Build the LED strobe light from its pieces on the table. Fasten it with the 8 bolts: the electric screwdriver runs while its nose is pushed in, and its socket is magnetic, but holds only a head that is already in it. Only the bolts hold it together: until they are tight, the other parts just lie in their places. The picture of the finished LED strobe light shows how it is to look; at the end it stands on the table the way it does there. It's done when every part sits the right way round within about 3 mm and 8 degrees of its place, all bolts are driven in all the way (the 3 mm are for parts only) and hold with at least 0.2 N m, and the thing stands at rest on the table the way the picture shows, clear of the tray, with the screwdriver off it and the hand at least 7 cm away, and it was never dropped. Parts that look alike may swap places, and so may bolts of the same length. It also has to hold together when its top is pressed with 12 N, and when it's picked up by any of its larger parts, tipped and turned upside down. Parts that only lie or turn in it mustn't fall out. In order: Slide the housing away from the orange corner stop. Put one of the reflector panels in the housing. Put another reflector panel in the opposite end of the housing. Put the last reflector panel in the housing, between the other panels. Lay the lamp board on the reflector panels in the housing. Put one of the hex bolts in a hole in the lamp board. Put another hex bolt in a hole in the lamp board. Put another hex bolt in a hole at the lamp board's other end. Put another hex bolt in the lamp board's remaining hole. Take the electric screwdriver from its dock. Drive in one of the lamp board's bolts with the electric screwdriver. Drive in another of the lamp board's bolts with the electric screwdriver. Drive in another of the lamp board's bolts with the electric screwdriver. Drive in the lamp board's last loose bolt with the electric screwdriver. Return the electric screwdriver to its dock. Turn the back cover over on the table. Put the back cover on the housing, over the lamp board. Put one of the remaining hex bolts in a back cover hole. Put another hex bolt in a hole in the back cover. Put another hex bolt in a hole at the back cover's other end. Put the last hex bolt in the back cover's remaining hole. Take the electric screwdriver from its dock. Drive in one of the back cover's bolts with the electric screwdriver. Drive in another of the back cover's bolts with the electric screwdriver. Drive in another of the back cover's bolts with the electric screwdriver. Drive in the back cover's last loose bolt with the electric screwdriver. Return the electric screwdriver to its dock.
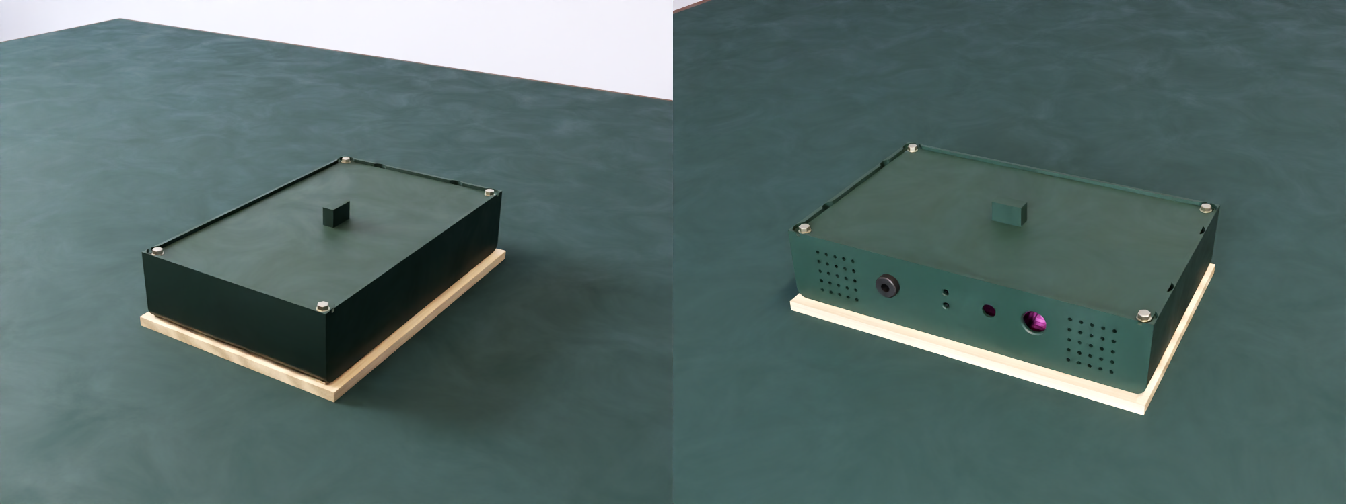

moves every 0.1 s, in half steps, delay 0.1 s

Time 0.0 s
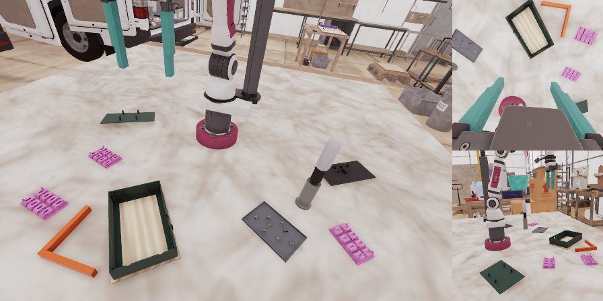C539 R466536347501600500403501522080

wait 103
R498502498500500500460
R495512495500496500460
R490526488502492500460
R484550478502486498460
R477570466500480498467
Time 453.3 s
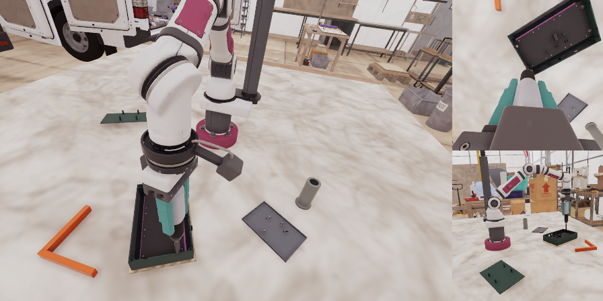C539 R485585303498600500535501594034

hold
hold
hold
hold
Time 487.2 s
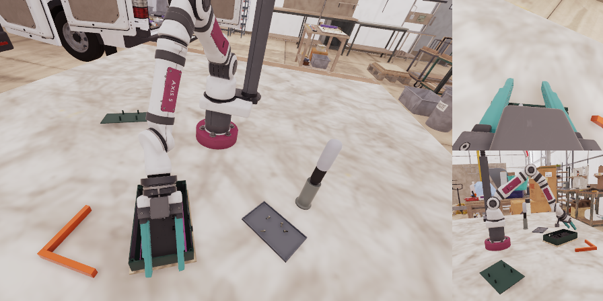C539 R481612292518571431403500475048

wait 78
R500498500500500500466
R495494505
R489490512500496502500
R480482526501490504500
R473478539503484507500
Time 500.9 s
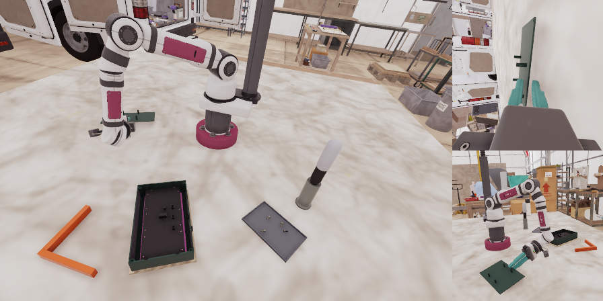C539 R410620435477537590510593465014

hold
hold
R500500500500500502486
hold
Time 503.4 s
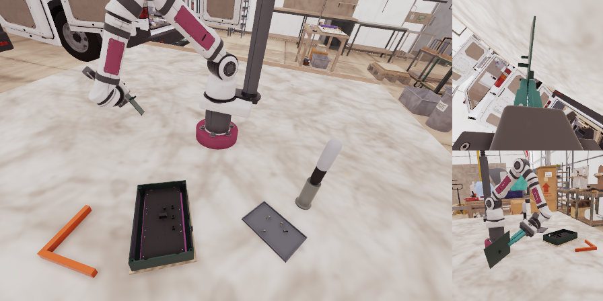C539 R411589435477538590417540462002

R500488500479536587500
R500498502479536587500
R500508500479536585500
R500518500479536585500
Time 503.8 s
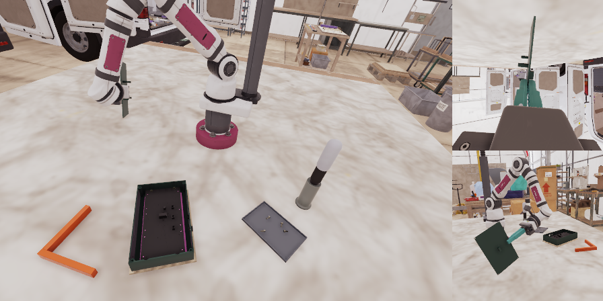C539 R411588436477537590403485481002

R500526498477536585500
R498534498477536585500
R500548498478536583500
R502560500478534583500
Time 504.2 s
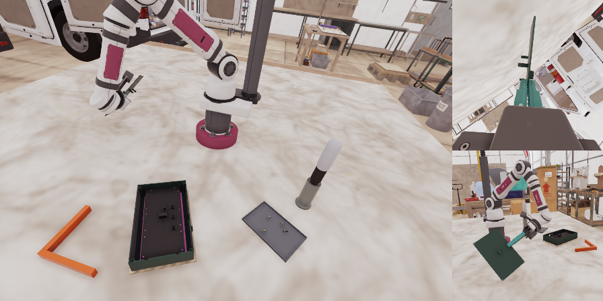C539 R411594435477537590429431511002

R500564498478532579500
R499564496480528571500
R501556496484522552500
R502546500491514533500
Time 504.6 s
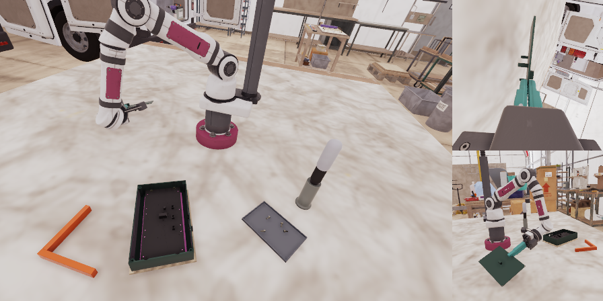C539 R411608435476537590482408533002

R502532502495506515500
R500522502
R498512500498500502500
R498508502
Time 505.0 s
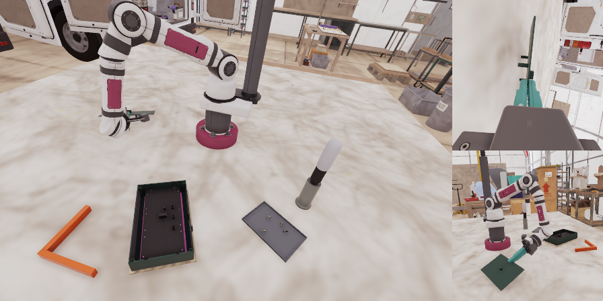C539 R411613435476537590490407536002

R498504502
R498504502498498500514
R498502502498498500511
hold
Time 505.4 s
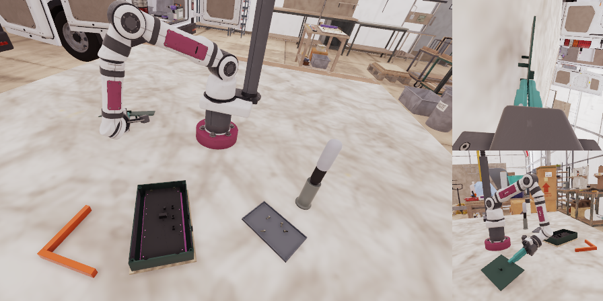C539 R411614435476537590490407536007

hold
R500500498500500500500
R501504496
R503510495
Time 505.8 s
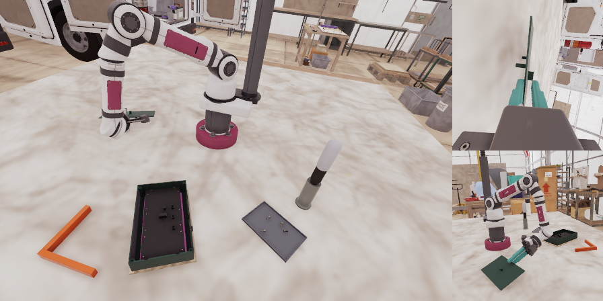C539 R410614435476538589490407536013

R504514493
R502518490
R503520486
R503522486
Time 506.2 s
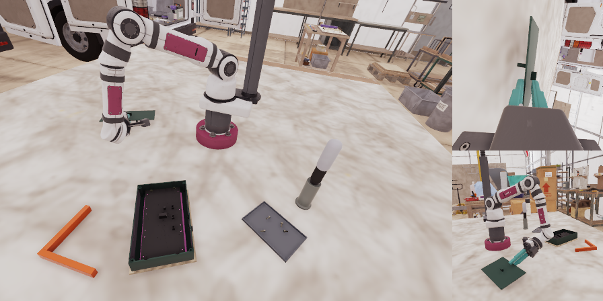C539 R411617433476537590490407536013

R503520486
R505518489
R502512492
R501508496
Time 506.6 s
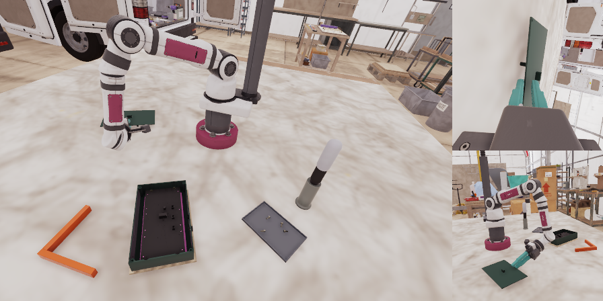C539 R412621431476537590490407536013

hold
hold
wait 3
R501498496
R502494490
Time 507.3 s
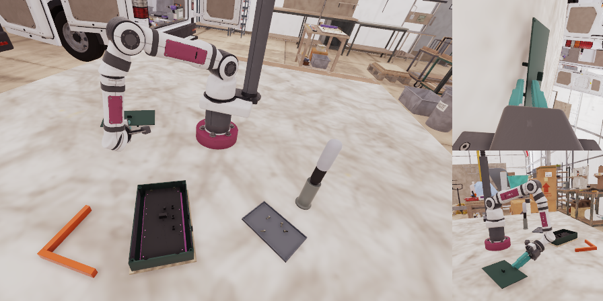C539 R412622430476538589490407536013

R502490482
R503486476
R505474477
R507460479
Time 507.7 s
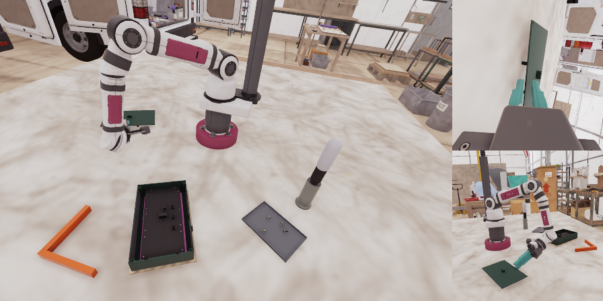C539 R412620427476538589490407536013

R503458486
R501468494
R500482498
hold
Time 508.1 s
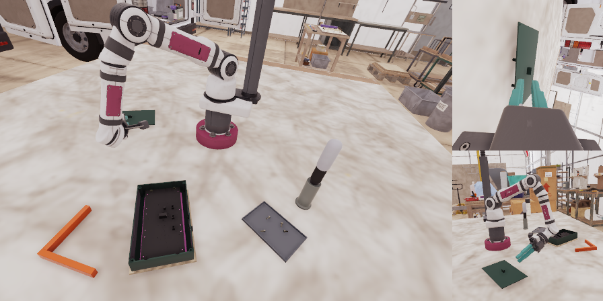C539 R413613424476538589490408537013

R500498500
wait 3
R500500500500500500507
R498500502498502498500
R495496505495506493500
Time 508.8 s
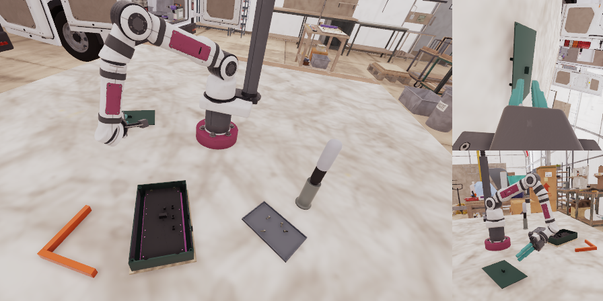C539 R413612424476538589490407536013

R494494509489512483500
R495490515485518474500
R498490520477522466500
R497490524466524460500
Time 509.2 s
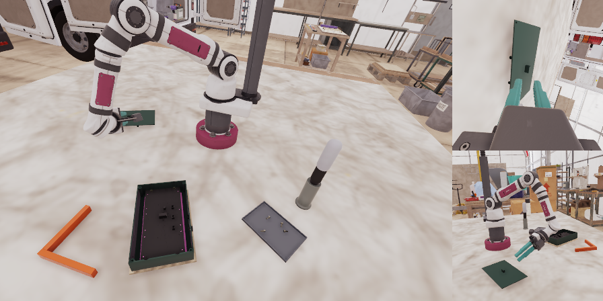C539 R412610426488546588483411543020

R496494528458522460500
R497496530450518464500
R497498532445514471500
R495498532441512479500
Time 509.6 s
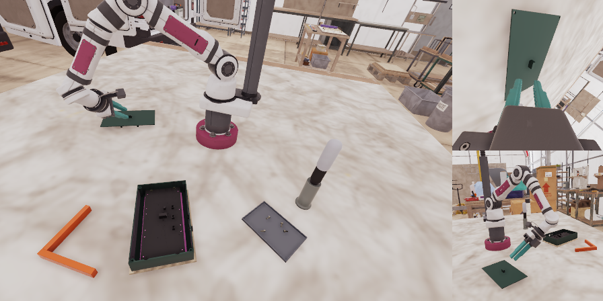C539 R412609431516568571470435570020

R497500530439510491500
R500500529438506503500
R498502528442502514500
R496506526448502523500
